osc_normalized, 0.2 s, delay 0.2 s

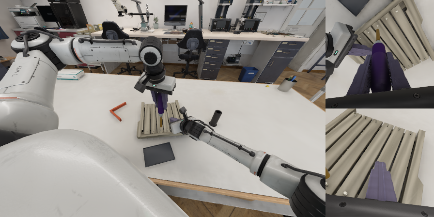R 525 289 804, 40 71 -58, 87 -49 0, 0. L 440 301 970, 24 7 -97, -27 96 0, 30. Base. Head 38 42. Camera 135 51 1307, 58 46 -67, 62 -78 0

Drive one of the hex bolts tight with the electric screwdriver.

[0.000, 0.000, 0.000, 0.000, 0.000, 0.000, 0.98, -0.018, -0.005, -0.042, 0.000, 0.000, 0.000, 0.69, 0.000, 0.000, 0.000, 0.000, 0.000]
